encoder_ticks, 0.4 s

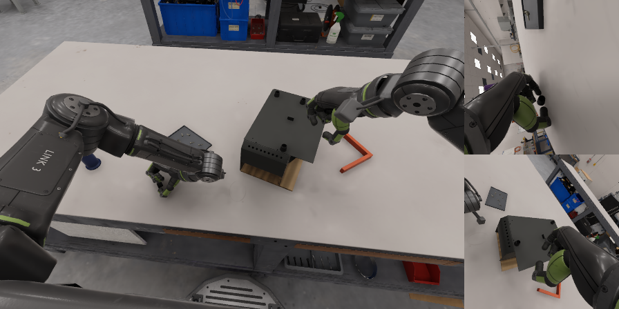R joints 64 51 -51 124 64 -81 34, 451 -152 241, 3 1 -100, 87 49 3, 15, tips 17 26 106, 17 67 108, 6 44 74, -10 40 66, -21 39 59. L joints 79 20 -127 90 60 -110 102, 391 279 3, -49 62 -61, -78 -63 -1, 15, tips 17 -25 107, 18 -68 108, 6 -43 74, -10 -40 66, -22 -40 59. Torso joints 399. Base. Head 6 53. Camera 97 7 599, 60 6 -80, 11 -99 0
2780,2633,1468,3461,2777,1121,2432,15,17,26,106,17,67,108,6,44,74,-10,40,66,-21,39,59,2944,2278,603,3077,2736,799,3214,15,17,-25,107,18,-68,108,6,-43,74,-10,-40,66,-22,-40,59,399,0,0,2048,2118,2649

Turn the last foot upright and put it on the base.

2780,2633,1468,3460,2777,1121,2432,15,17,26,106,18,68,108,6,44,74,-10,40,66,-21,39,59,2944,2278,603,3077,2735,800,3214,8,18,-30,107,18,-62,108,6,-43,74,-10,-40,66,-21,-40,59,399,0,0,2048,2118,2649
